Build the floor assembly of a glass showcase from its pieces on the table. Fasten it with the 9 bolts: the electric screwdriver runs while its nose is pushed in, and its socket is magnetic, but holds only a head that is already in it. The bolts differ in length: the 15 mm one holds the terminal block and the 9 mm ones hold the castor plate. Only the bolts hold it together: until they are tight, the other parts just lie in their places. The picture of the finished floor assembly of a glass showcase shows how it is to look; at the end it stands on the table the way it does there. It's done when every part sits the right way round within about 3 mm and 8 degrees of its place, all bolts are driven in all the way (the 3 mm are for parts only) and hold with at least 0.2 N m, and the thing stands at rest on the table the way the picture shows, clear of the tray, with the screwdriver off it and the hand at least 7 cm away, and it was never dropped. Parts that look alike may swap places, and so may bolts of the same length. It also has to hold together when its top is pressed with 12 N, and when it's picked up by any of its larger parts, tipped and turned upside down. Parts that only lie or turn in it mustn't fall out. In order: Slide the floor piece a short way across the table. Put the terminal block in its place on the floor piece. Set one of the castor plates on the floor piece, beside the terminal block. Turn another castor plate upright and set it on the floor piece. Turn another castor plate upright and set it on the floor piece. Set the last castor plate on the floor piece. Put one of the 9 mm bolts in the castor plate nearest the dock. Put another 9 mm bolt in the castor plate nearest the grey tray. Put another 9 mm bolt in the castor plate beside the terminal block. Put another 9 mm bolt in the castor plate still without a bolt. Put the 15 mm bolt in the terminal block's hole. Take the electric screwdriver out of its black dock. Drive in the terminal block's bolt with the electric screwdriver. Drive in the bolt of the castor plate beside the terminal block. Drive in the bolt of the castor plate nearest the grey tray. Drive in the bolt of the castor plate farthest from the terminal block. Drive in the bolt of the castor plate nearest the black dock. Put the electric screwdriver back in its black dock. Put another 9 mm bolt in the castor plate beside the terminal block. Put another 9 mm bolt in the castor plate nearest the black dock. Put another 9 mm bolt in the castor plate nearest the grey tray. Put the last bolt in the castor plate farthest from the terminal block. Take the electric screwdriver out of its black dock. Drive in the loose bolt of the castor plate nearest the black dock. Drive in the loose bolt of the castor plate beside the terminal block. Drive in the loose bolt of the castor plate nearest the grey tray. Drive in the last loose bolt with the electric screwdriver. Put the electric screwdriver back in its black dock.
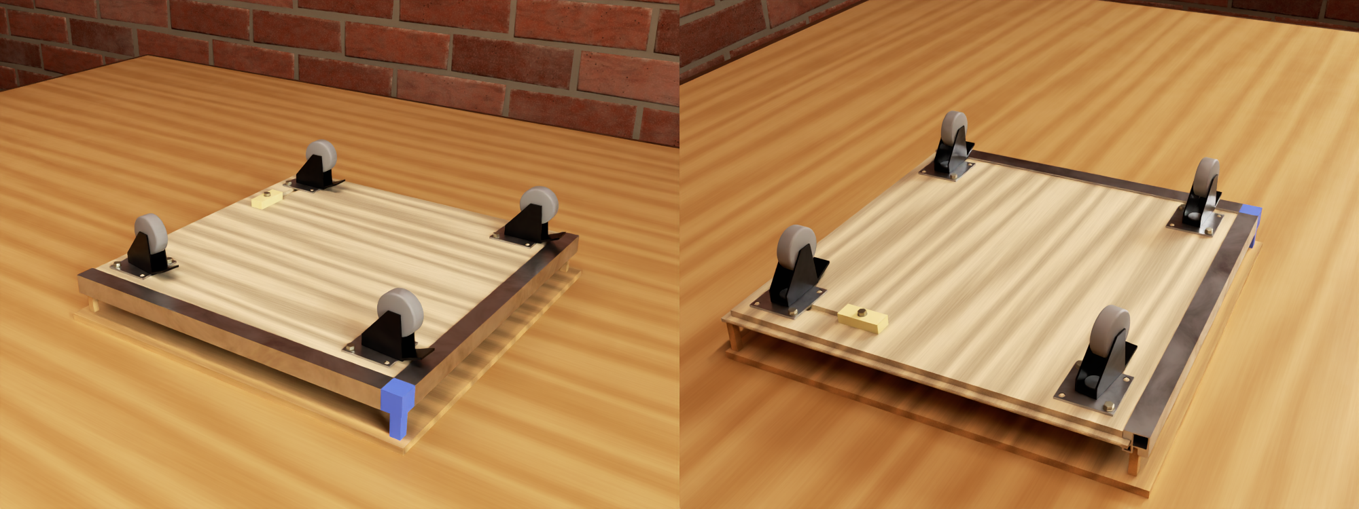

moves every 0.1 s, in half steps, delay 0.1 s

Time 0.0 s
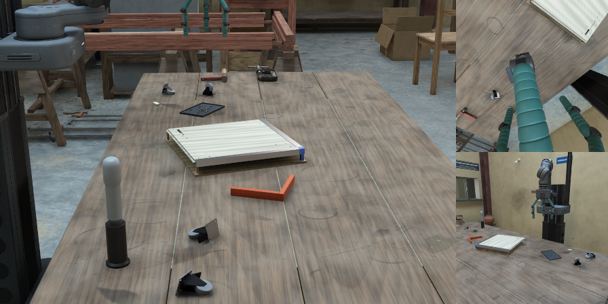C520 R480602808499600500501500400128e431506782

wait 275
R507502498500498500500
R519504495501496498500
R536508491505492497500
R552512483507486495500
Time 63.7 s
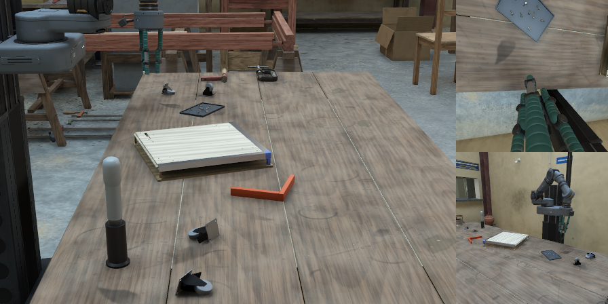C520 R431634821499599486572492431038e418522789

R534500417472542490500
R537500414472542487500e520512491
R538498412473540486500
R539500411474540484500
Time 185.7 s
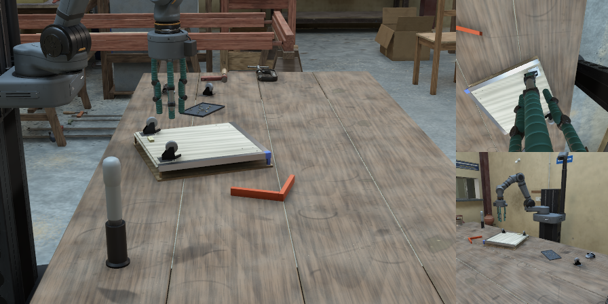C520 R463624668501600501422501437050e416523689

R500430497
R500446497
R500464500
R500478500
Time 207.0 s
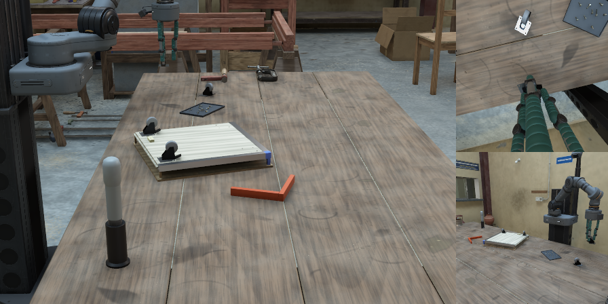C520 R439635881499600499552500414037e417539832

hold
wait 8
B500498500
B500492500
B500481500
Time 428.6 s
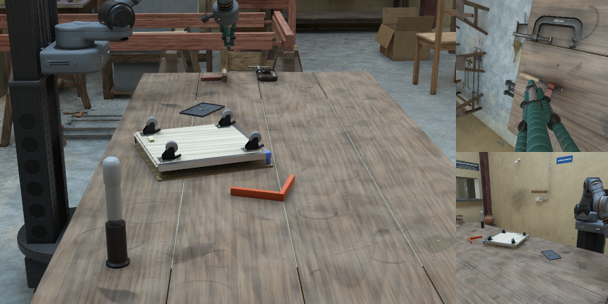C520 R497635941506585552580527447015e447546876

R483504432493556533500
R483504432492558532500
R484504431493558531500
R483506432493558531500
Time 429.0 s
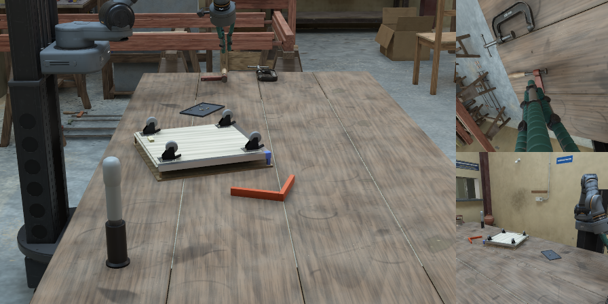C520 R494635928505588546547539421015e444540871

R482508431493558531500
R483508432493558528500
R484506431491560526500
R483504432493560525500
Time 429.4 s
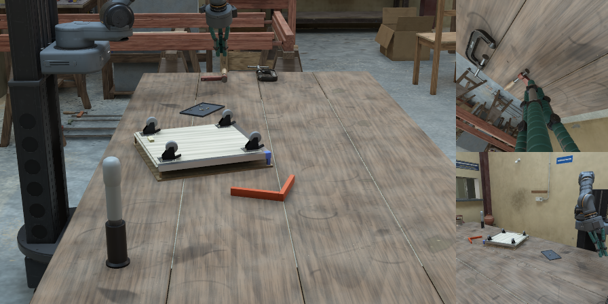C520 R490637911504592539491540409015e441536865

R483504432493560525500
R485504433491562524500
R485504433492562522500
R485504433492562522500
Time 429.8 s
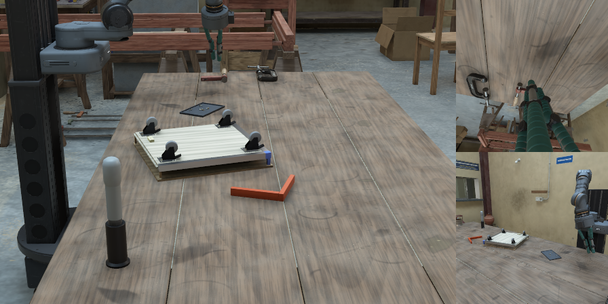C520 R486638896503594533444529423015e438532860

R485504433491562521500
R485504433490562518500
R482504434492562516500
R480502432492562516500
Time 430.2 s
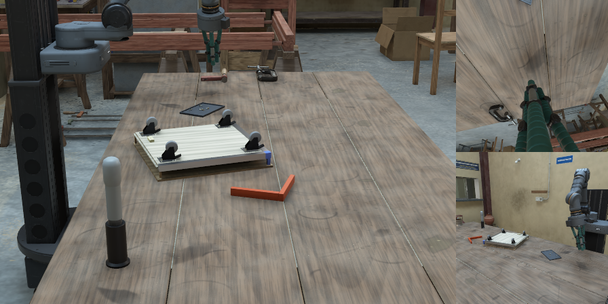C520 R482638881503596526411514457015e435530855

R483502432492564516500
R483506432492564516500
R482506431491564514500
R483504429490564512500
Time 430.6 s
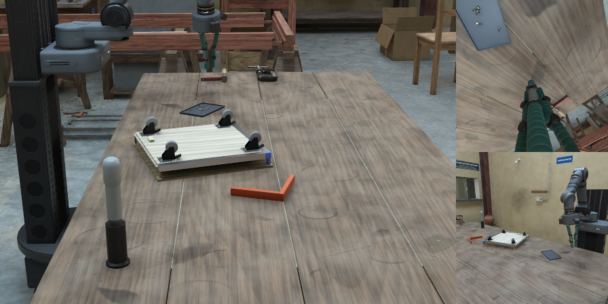C520 R478639866502598520400501505015e432528851

R483504429490564512500
R485506433491564511500
R483506435490564510500
R482506434491564508500
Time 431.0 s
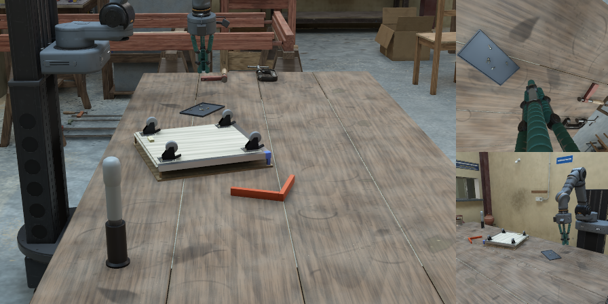C520 R475640850501599513415494552015e430528847

R485506433489564507500
R486508432491564505500
R486514437491558505500
R487524446492550504500
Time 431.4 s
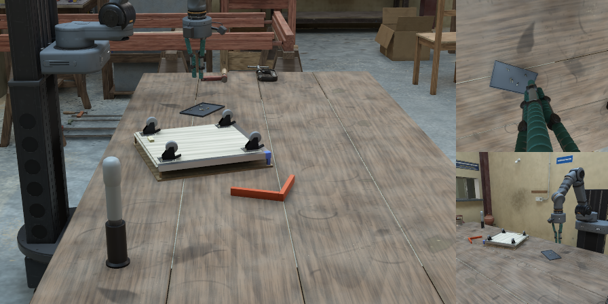C520 R471642836501600507450495587015e429528843

R490536458493540502500
R491548472494528501500
R495556483494518501500
R499558492
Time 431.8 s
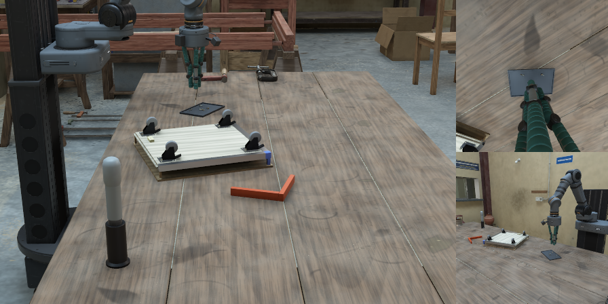C520 R469650826500600502480498598015e433531839

R501554498
R500544500
R500530500
R500518500
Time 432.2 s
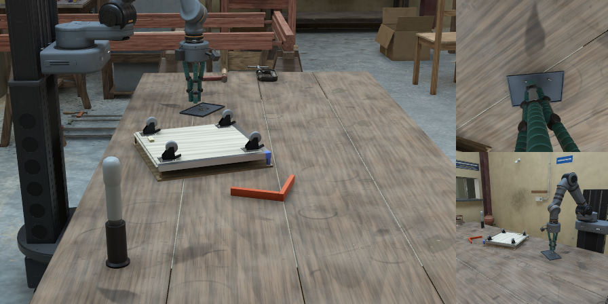C520 R468661825499600501484499599015e441537836

R500508500
hold
hold
R500500500
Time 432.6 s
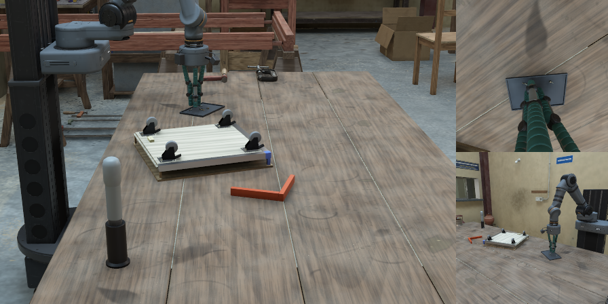C520 R468664825499600500483500599015e443538835

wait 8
R500502500
R501506498
R503508497
R501506496500498500500
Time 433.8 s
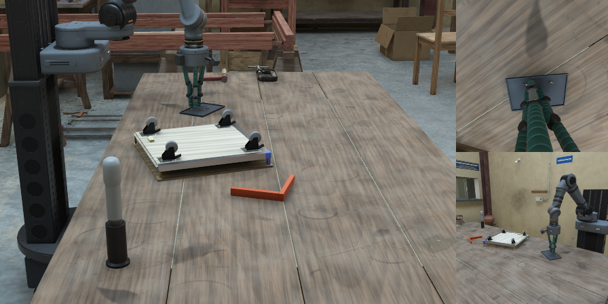C520 R468665824499600500483500599015e443538835

R500506497
R500506500
R500506500
R500506500
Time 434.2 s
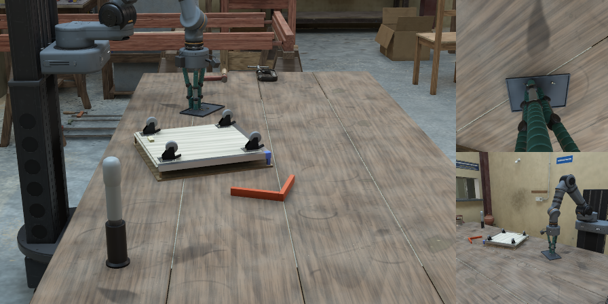C520 R469666824499600500482499598015e444539834

R500506500
R500506500
R500506500
R500506500
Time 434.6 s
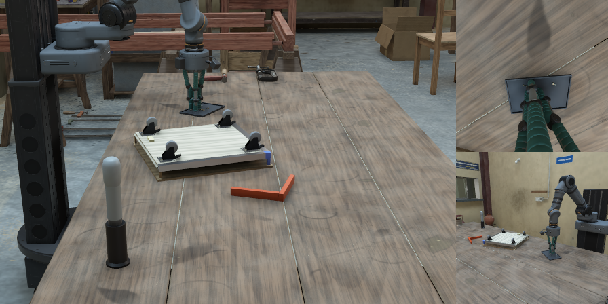C520 R469667824500600500482500598015e445540834

R500500500
hold
hold
hold
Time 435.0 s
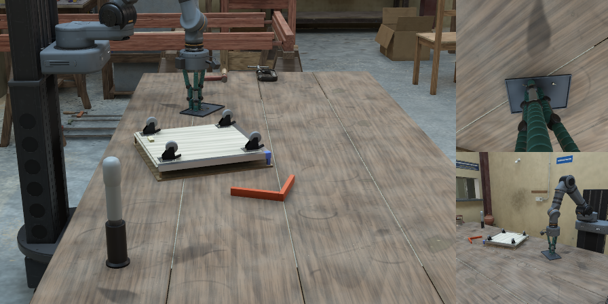C520 R469667824499600500482500598015e445540834

hold
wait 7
R501498498
R504498498
R506498499
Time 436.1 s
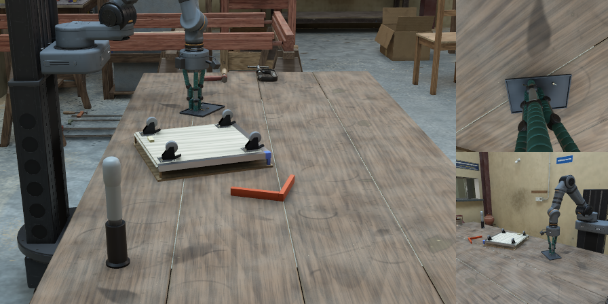C520 R469667824499600500482500598015e445540834

R507500501
R507500498
R507500498
R507500498
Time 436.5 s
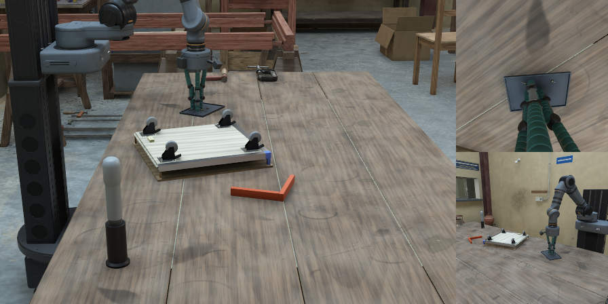C520 R470667823499600500482500598015e446541834

R505502497
R503504497
hold
hold
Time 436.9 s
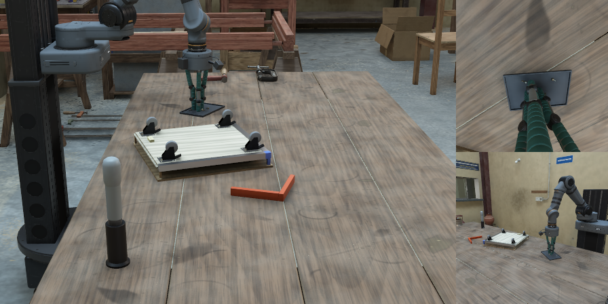C520 R471667823499600500482499598015e446541834

hold
hold
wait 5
R502502501500500500496
hold
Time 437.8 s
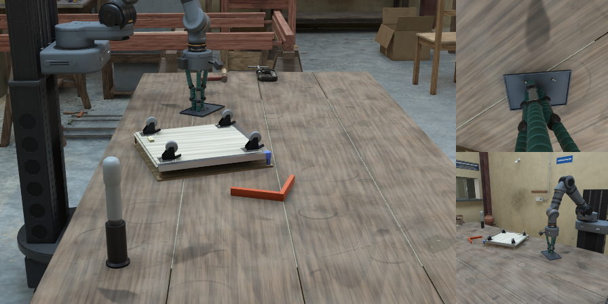C520 R471667823499600500482500598015e446541834

hold
hold
R500500500500500500497
R500496500
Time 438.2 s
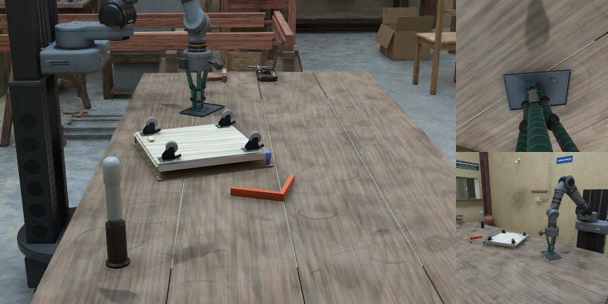C520 R471668823499600500482500598010e446541834

R500500500
hold
R500502500
hold
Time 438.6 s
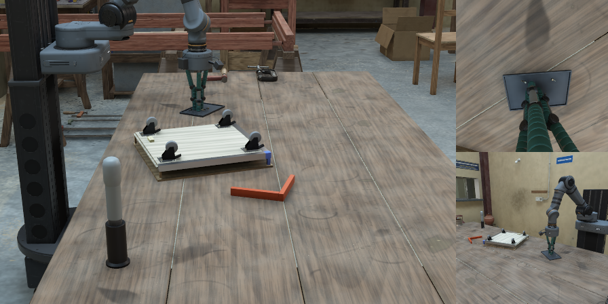C520 R471668823499600500482500598009e446541834

hold
R500498500
R500492500
R498486499
R498478499
R500466500
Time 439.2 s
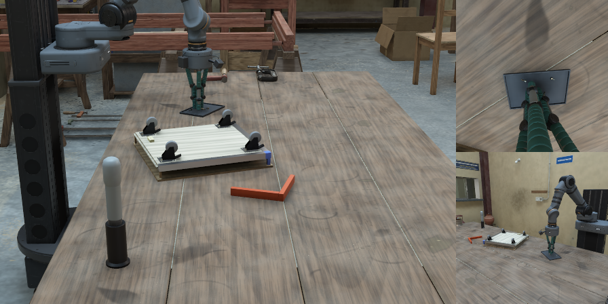C520 R471666823500600500482500598009e445540834

R501454498
R500444500
R499438502
R499430502502500501500
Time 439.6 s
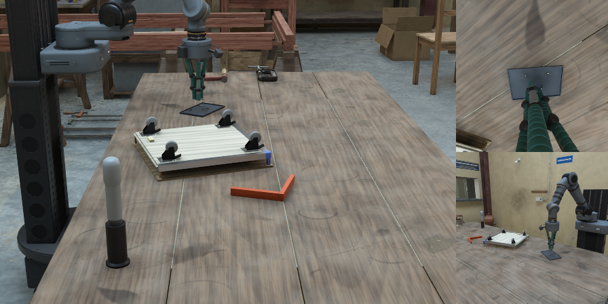C520 R471656823500600500482500598009e439535837

R500428500
R498436499
R498452499
R500476500
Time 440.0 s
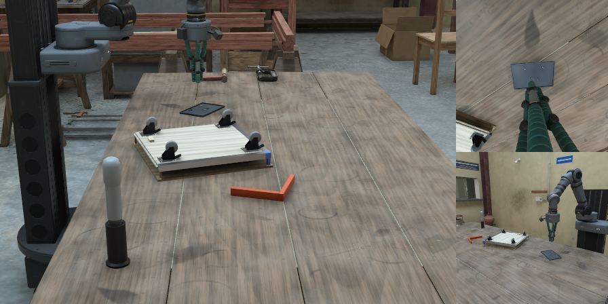C520 R471641823500600501482499598009e430528840

hold
hold
hold
hold
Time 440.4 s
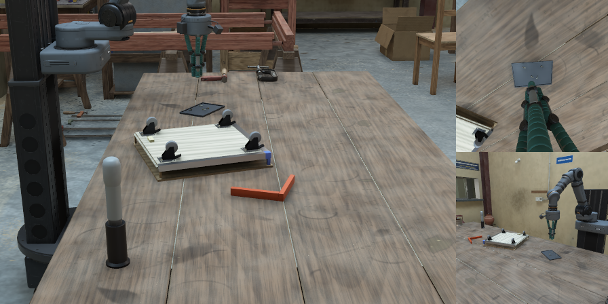C520 R471638823499600501482499598009e428528841

hold
hold
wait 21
B500496500
B500486500
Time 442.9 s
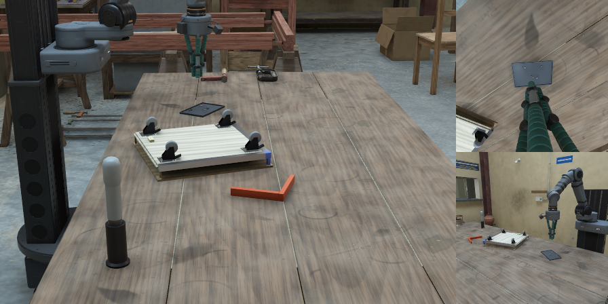C520 R471638823499600501482499598009e428528841

B500473500
R499500494 B500461500
B500452500
B500445500
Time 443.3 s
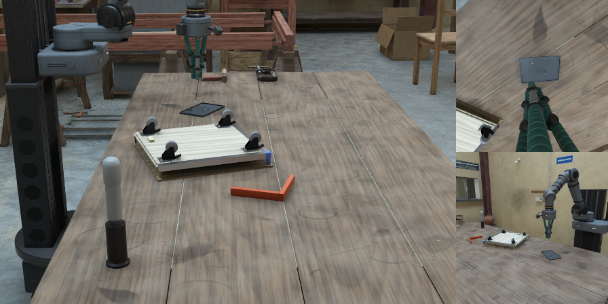C520 R471638816499600501482499598009e428528830

B500440500
B501438500
B501439500
B500442500
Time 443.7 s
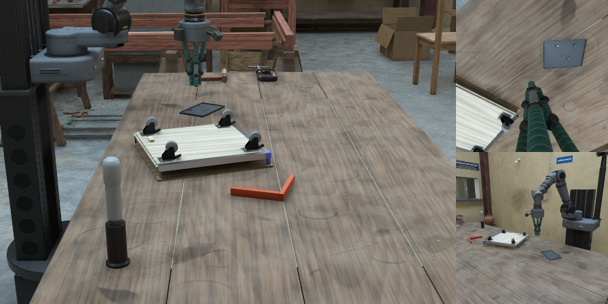C520 R472638786499600501482499598009e429528804

B500447500
B500455500
B500465500
B500477500
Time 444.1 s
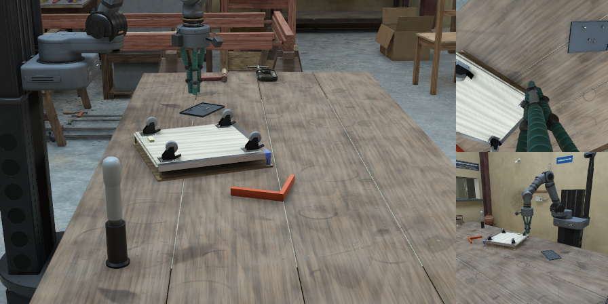C520 R472638762499600501482499598009e429528780

B500489500
hold
hold
hold
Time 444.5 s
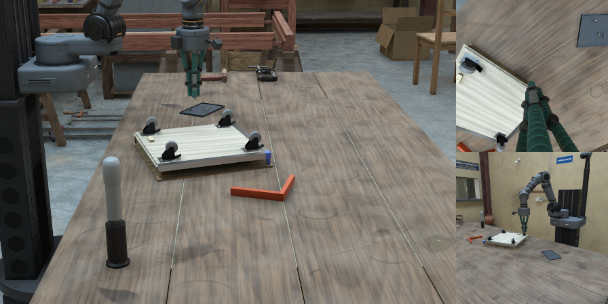C520 R472638756499600501482499598009e429528773

hold
hold
hold
hold
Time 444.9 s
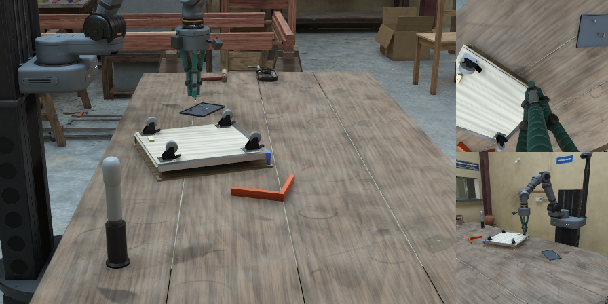C520 R472638757499600501482499598009e429528774

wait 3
R498500499501502498500
R495498493504506498500
R491498485510514498500
R488496477515524494500
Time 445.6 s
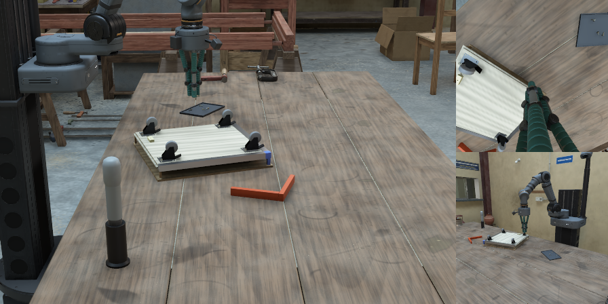C520 R472637756500600502484498599009e428527773

R481494469522532492500
R474492459529540493500
R472492452533544494500
R470494448537548496500
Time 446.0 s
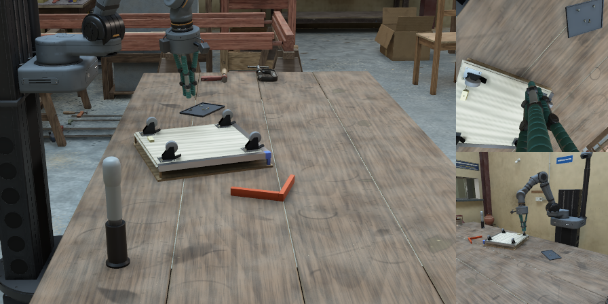C520 R469636751506599514503485599009e424527763

R469494449540548499500
R469494449542546503500
R469494449542546506500
R471494450543544507500
